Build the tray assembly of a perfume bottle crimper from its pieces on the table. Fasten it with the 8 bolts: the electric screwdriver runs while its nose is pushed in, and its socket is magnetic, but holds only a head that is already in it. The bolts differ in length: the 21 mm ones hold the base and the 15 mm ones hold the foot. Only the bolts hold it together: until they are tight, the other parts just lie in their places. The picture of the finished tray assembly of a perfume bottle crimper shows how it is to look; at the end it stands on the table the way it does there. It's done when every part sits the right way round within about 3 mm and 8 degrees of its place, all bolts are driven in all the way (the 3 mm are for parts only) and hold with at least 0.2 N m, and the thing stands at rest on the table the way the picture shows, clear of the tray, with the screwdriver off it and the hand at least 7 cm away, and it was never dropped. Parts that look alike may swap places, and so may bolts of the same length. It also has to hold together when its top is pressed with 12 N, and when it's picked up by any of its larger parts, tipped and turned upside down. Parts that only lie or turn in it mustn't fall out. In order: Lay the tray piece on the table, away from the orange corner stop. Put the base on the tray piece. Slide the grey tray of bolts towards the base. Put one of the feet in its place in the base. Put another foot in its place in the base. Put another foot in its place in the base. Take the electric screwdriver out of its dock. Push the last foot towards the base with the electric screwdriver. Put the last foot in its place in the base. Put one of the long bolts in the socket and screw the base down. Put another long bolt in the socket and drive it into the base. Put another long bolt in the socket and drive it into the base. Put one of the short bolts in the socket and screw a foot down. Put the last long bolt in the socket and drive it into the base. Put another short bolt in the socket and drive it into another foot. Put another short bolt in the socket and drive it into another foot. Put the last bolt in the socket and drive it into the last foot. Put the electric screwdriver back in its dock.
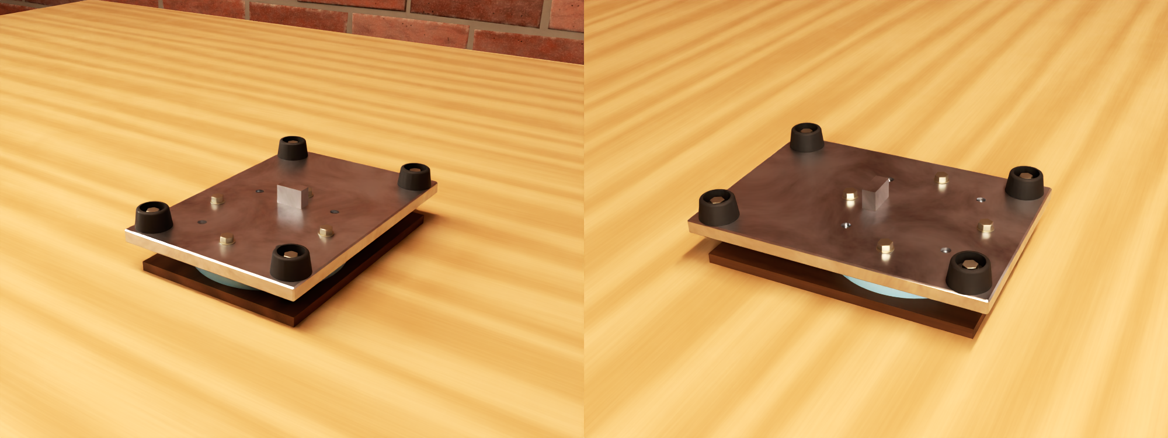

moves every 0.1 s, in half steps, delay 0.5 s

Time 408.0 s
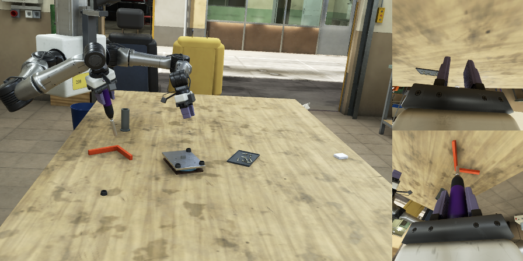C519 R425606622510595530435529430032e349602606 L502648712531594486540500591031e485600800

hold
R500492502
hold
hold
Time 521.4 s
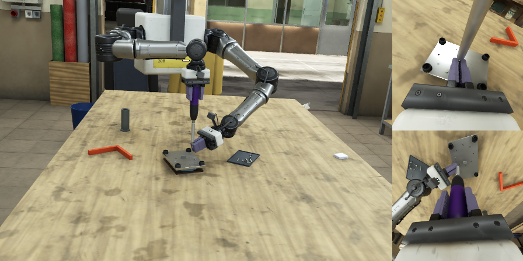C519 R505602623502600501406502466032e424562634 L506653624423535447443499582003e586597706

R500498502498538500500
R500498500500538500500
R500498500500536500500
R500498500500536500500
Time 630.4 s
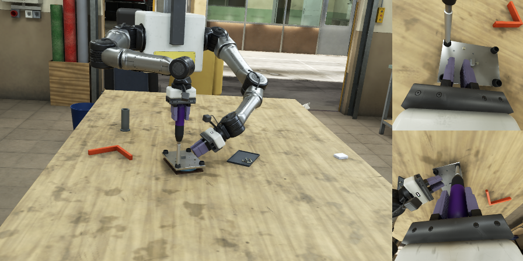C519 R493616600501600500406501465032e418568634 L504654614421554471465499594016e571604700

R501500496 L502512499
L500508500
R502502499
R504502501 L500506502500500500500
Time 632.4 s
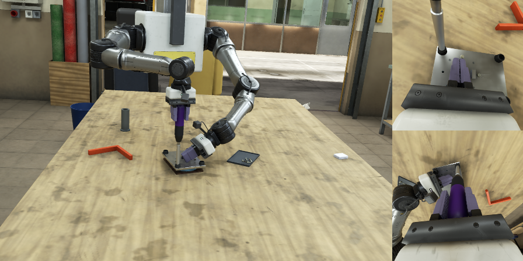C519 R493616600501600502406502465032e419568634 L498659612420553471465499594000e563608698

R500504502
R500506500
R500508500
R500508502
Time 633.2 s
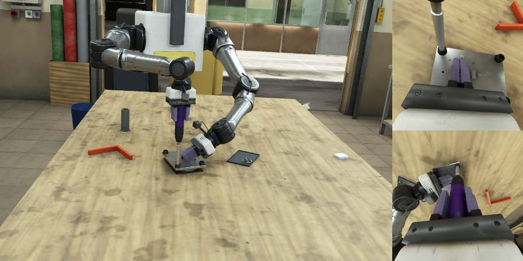C519 R493616600501600501406501465032e419568634 L498659612420553471465499594000e563608698

R500510502
hold
R500510502
R500512502
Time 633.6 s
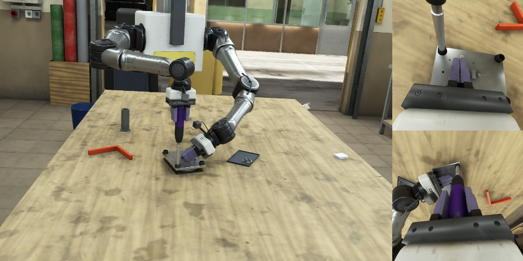C519 R493617600501600501406501465032e419569634 L498659612420553471465499594000e563608698

hold
hold
hold
R500512502
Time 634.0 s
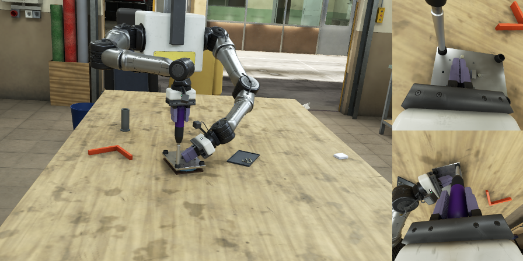C519 R493617600501600501406501465032e419569635 L498659612420553471465499594000e563608698

hold
hold
R500512502
hold
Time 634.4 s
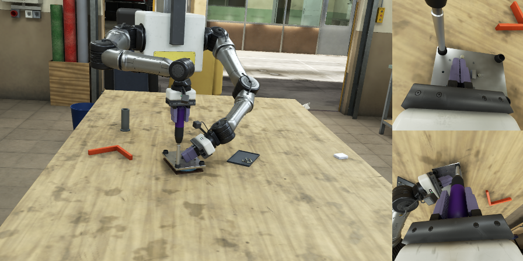C519 R493617600501600501406501465032e419569635 L498659612420553471465499594000e563608698

R500512502
hold
R500514502
hold
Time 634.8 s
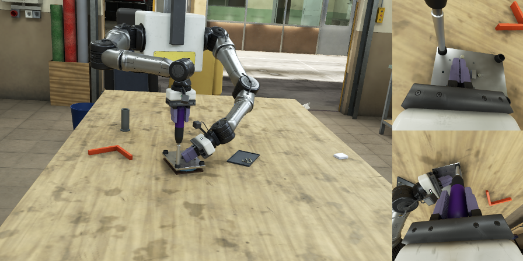C519 R493618600501600501406501465032e419569635 L498659612420553471465499594000e563608698

hold
hold
hold
R500514502
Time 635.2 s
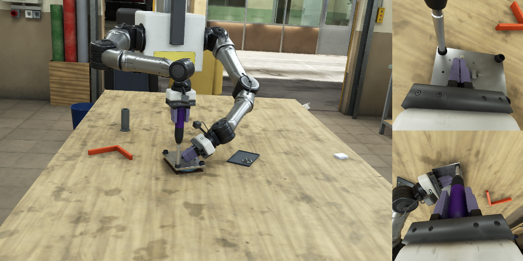C519 R493618600501600501406501465032e419569635 L498659612420553471465499594000e563608698

hold
hold
hold
hold
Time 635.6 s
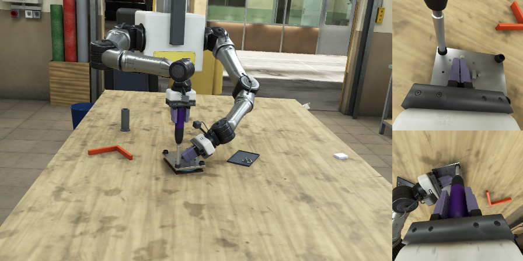C519 R493618600501600501406501465032e419569635 L498659612420553471465499594000e563608698

hold
hold
hold
hold
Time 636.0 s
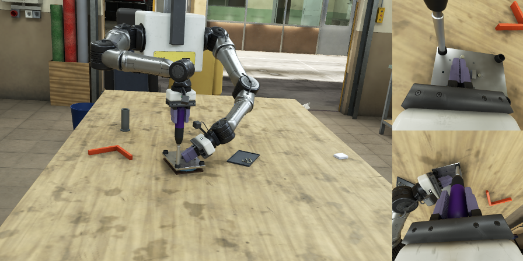C519 R493618600501600502406501465032e419569635 L498659612420553471465499594000e563608698

hold
hold
hold
hold
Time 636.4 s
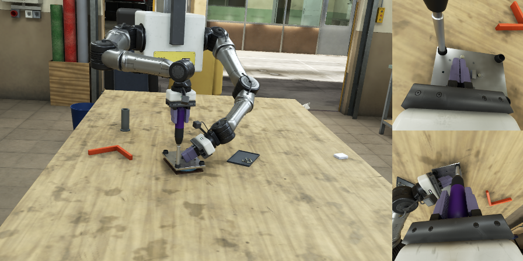C519 R493618600501600501406501465032e419569635 L498659612420553471465499594000e563608698

hold
hold
hold
hold
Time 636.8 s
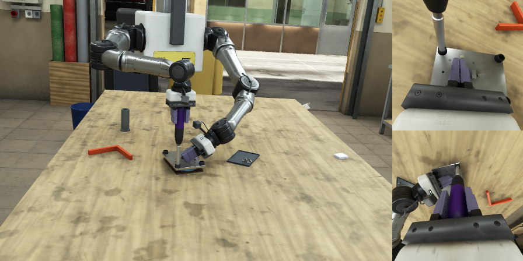C519 R493618600501600501406501465032e419569635 L498659612420553471465499594000e563608698

hold
hold
hold
hold
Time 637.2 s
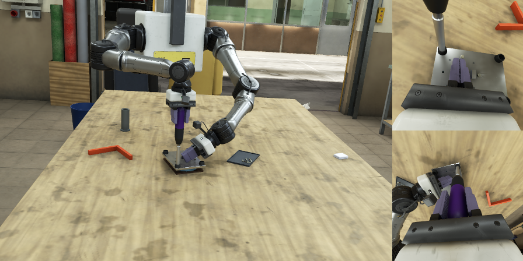C519 R493618600501600501406501465032e419569635 L498659612420553471465499594000e563608698

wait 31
R500506502
R500500502
R500498502
R500498502
R500498500
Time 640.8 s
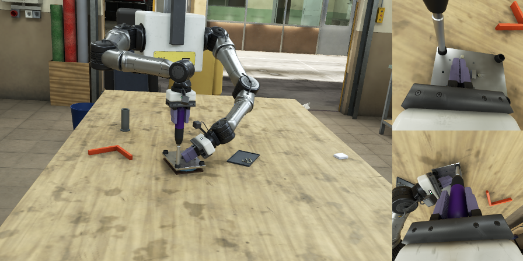C519 R493618600501600501406501465032e419569635 L498659612420553471465499594000e563608698

R500496500
R500492500
R500484500
R500468500
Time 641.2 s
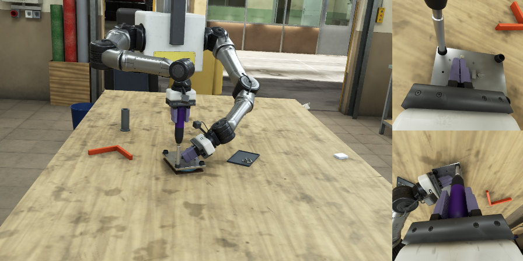C519 R493617600501600501406501465032e419569635 L498659612420553471465499594000e563608698

R500454500
R500454500 L500504502
R500464500 L500498502
R500478500 L500486502e516486496
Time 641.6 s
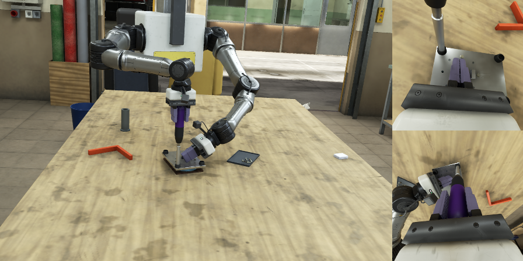C519 R493616600501600501406501465032e419568634 L498659612420553471465499594000e563608698

L500470500
R500496498 L502466499
Re500492500 L502474499
L505486503500500498500
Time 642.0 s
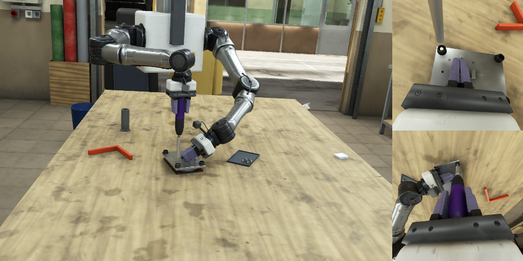C519 R492608600501600501406501465032e418564634 L498659613420553471465499594000e563608698

L515496506501500494500
L536504511505500487500
L560506517509500480500
L581508524511500472500
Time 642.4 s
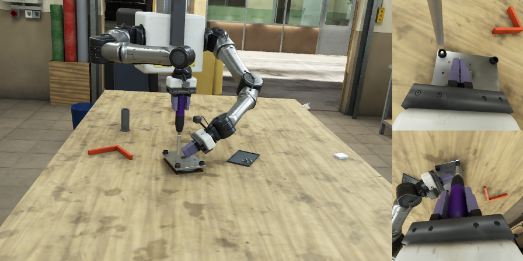C519 R493607600501600501406501465032e418564634 L498653613420553471465499594000e567603697

L596510530513498466500
L603512534513498464500
L605514534515500463500
L605512534515500463500
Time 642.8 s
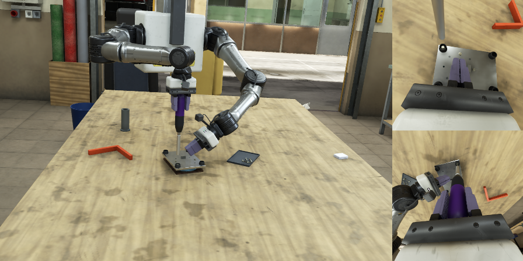C519 R492607600501600501406501465032e418563634 L505654615426561473465499594000e572598698

L605510534515500463500
L604510536515500463500
L605510534515498463500e521452505
L605510532515498463500
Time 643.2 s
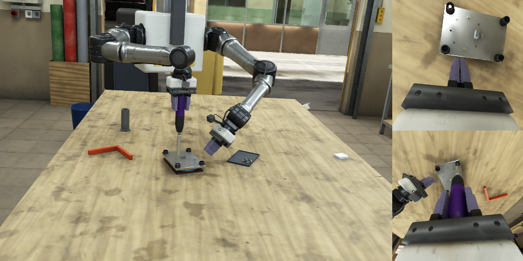C519 R493607600501600501406501465032e418563634 L526656622444580479464499593000e584586700

L605508534515500463500
L599508533515500463500
L589508530514500467500
L567510521510500476500
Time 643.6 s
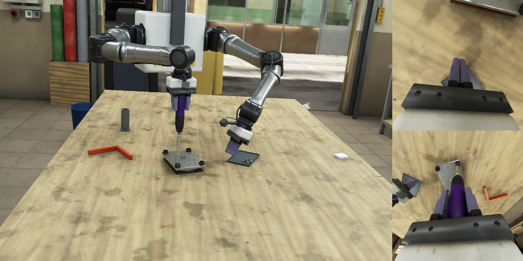C519 R493607600501600501406501465032e418563634 L549659630468594488463499593000e590576703

L536514511505500487500
L514514503
L502508500500500498500
hold
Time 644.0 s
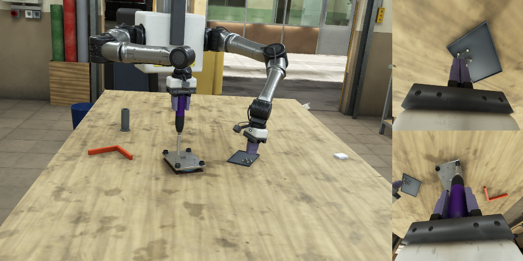C519 R493607600501600501406501465032e418564634 L570660637494600498462499592000e593570704

L499500498
hold
hold
hold
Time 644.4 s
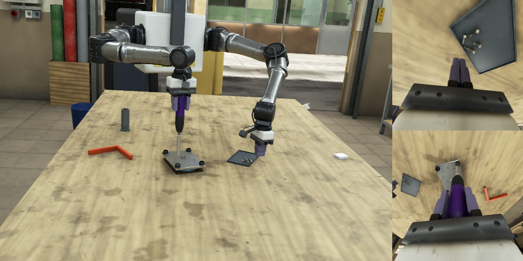C519 R492607600501600501406501465032e418564634 L575663638500600501462499592000e593571704

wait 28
L498502500
L498506500
L494514499
L492520498
L492524498
L496522499
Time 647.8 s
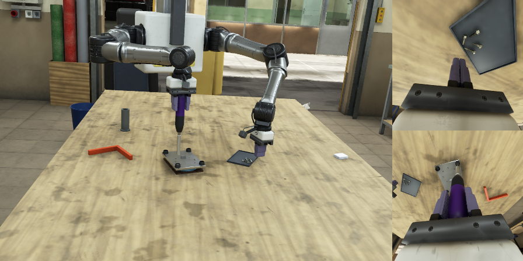C519 R493607600501600501406501465032e418564634 L575663638500600501462499592000e593571704

L497516503
L497510505
L496504507
L495500511e510506509
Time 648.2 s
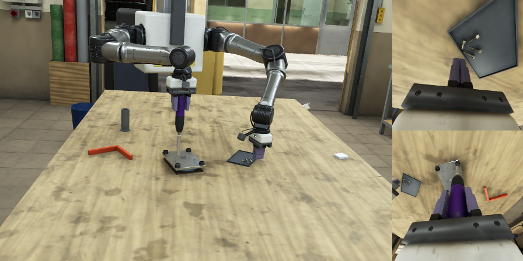C519 R492607600501600501406501465032e418564634 L573667638500600501462499592000e591573703

L495500513
L494500515
L495502513
L495502513
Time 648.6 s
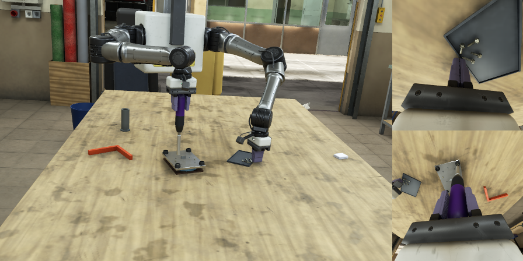C519 R493607600501600501406501465032e418564634 L573669639500600501462499592000e591575703

L495502513
L494502515
L495502513
L497502514
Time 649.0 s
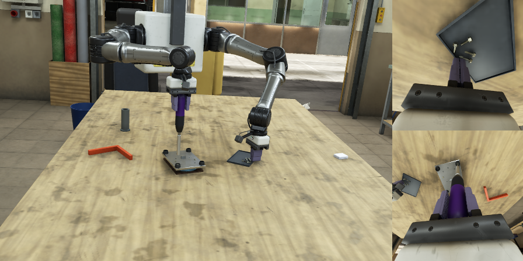C519 R493607600501600501406501465032e418564634 L571669642500600501462499592000e593575705

L495504511
L496504509
hold
hold
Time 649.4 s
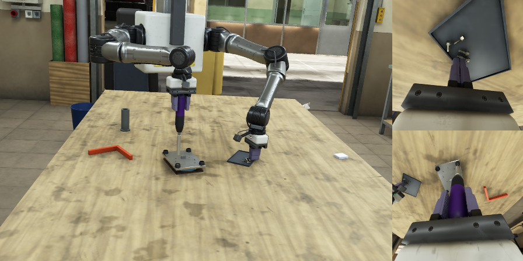C519 R493607600501600501406501465032e418564634 L570669644500600501462499592000e594574706

hold
hold
hold
hold
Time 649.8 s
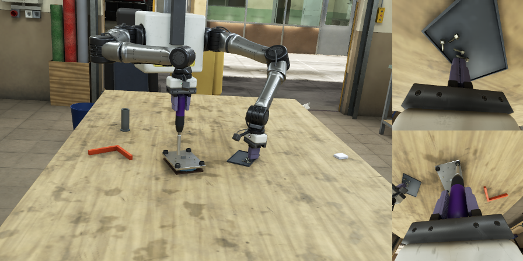C519 R493607600501600501406501465032e418564634 L570669646500600500462499592000e595573707

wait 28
L500502502
L497502505
L496504507
L496504509
L495504513
L494504515
L495504513
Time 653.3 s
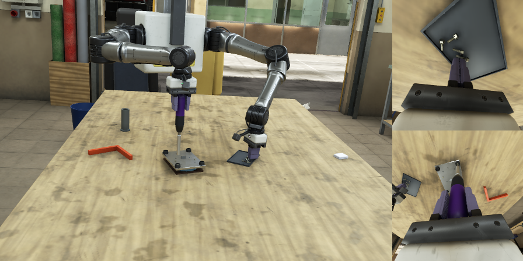C519 R493607600501600501406501465032e418564634 L570669646500600501462499592000e595573707

L495504513e507506506
Re500496500 L495504511
L497504512e508512510
hold
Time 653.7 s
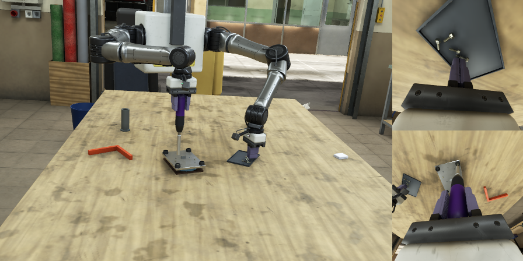C519 R493607600501600501406501465032e418564634 L569669648500600501462499592000e596572708

L499504504
hold
hold
hold
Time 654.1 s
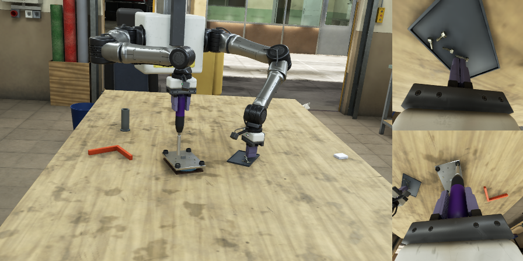C519 R493607600501600501406501465032e418563634 L568669651500600501462499592000e598573709

hold
hold
hold
hold
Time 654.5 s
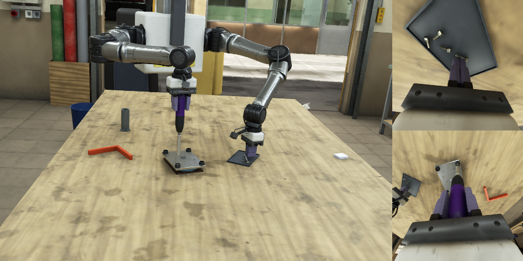C519 R493607600501600501406501465032e418563634 L568669651500600501462499592000e598574710

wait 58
L500498498
L501488494
L502480492
L501474494500500500507
L501478496500508498500
L500488498501518496512
L498492500502534492500
L499490498503550488513
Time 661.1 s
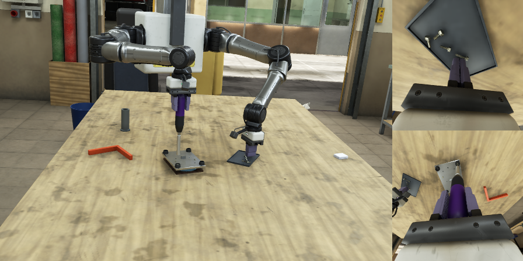C519 R492607600501600501406501465032e418563634 L568667651500600501462499592000e598572710

L499488496501560486500
L499488496501562486500
L499488496499562487500
L498488493497562487500
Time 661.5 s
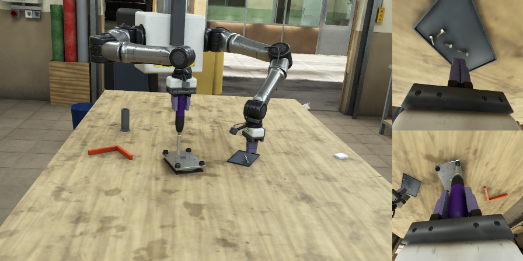C519 R493607600501600501406501465032e418563634 L568663650503600501474499597009e598570709

L500488494495562486500e507500506
Re500498500 L497488495495562486500
L497490495493560488500
L494490490490562489500e510494511
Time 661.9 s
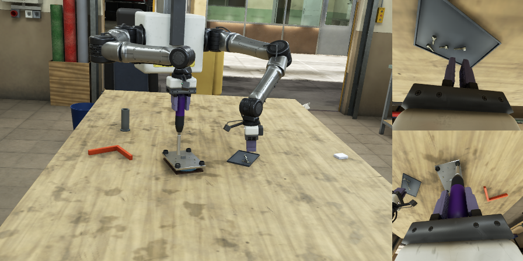C519 R492607600501600501406501465032e418563634 L568661650513599498519499598013e597567707

L494502490490562491500e518520521
L492504492490562491500
L492506492489560493500
L490508491487560495500e513508515
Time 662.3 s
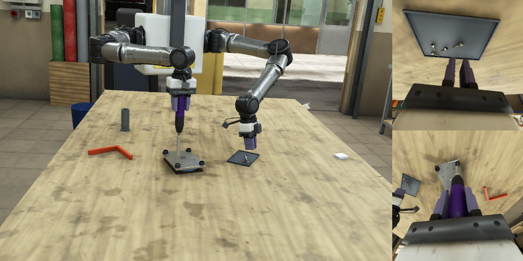C519 R493606600501600501406501465032e418563634 L567658648519597487560499580013e598565708

L491510494488546497500e516520518
L497516497494526499500e509528513
L498514500498510500500
hold
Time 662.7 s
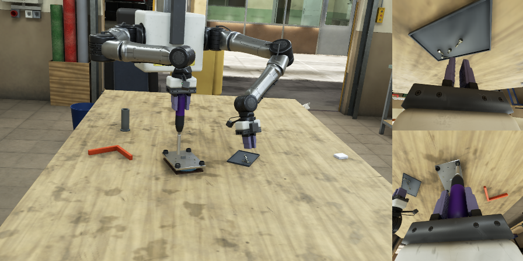C519 R492607600501600501406501465032e418562634 L566659646515595472589499545013e600567711

L500502498500500500500
hold
L500500500
hold
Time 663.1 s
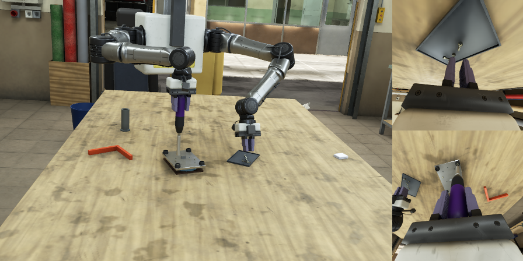C519 R492607600501600501406501465032e418563634 L564661646509593464597499523013e603571714

hold
hold
hold
hold
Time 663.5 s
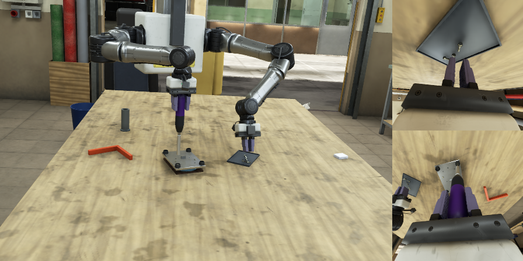C519 R492607600501600501406501465032e418563634 L564662646509593464597499523013e602571714

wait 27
L500506500
L500514500500498500500
L500522502
L500528502500496500500
L500526502
L498518500
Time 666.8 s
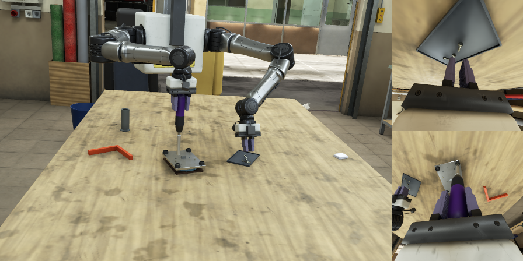C519 R492607600501600501406501465032e418563634 L564662645509593464597499523013e602571714

L498510500
hold
hold
L500502500500500500495
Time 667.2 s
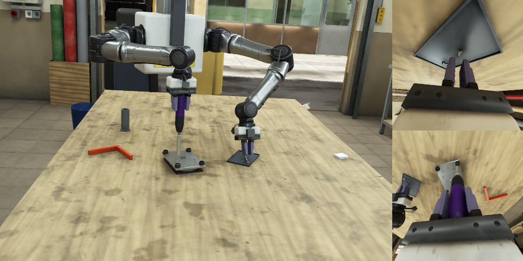C519 R492607600501600501406501465032e418563634 L564667646510593464597499525013e601575713

hold
L500502500500500500495
L500502500500500500496
L502502499500500500497
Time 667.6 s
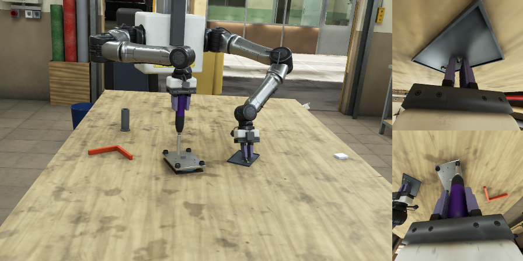C519 R493607600501600501406501465032e418563634 L564668646510593464597499525013e601576713

hold
hold
hold
L500502500
hold
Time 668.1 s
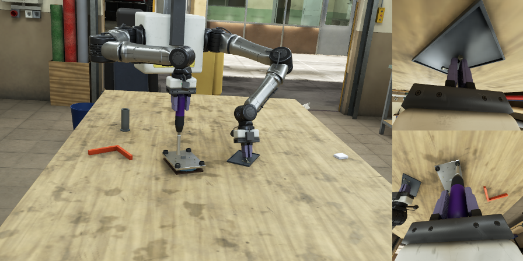C519 R492607600501600501406501465032e418563634 L564668646510593464597500525006e601576713

L500502500500500500497
hold
hold
hold
hold
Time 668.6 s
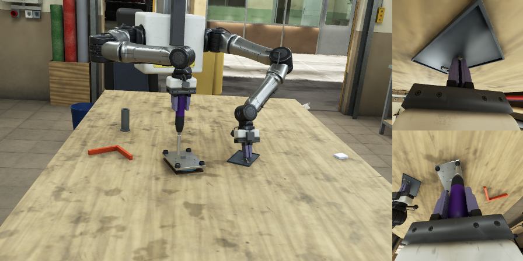C519 R493607600501600501406501465032e418563634 L564668646510593464597500525003e601576713

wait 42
R500496500 L500500500
R506490501 L500492500
R513484505 L500478500
R530472512 L499454498500498500500
R547462520 L495438495506494501500
R560452525 L485444486519476507500
R566450525 L470462478533458514500
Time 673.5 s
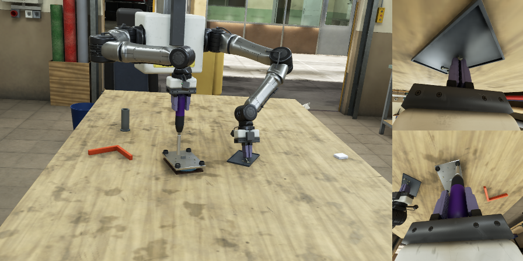C519 R493607600501600501406501465032e419563634 L564668646510593465597500525003e601575713

R566458525 L457478473540450520500
R564470524 L453484472541448525500
R560486525 L453488472538446528500
R552500521 L453486472535446531500
